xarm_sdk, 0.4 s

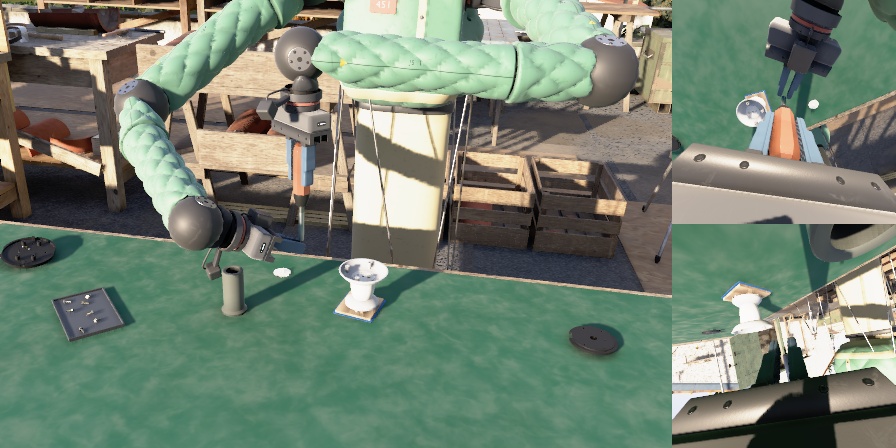R 727 -117 129, -64 63 -43, -70 -71 0, 12. L 718 -109 264, 1 0 -100, -64 -77 -1, 29. Base. Camera 1753 144 668, -89 -16 -42, -19 98 3
right.set_servo_cartesian([727.1, -116.8, 129.4, 179.9, 64.5, -44.8])
right.set_gripper_position(89)
left.set_servo_cartesian([718.4, -108.8, 264.0, -179.6, -0.5, -40.0])
left.set_gripper_position(221)
base.move(0.0, 0.0, 0.0)

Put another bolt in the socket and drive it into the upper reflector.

right.set_servo_cartesian([734.2, -131.3, 125.3, 181.0, 63.6, -43.2])
left.set_servo_cartesian([716.8, -104.4, 274.9, -179.6, -0.5, -40.0])
left.set_gripper_position(0)
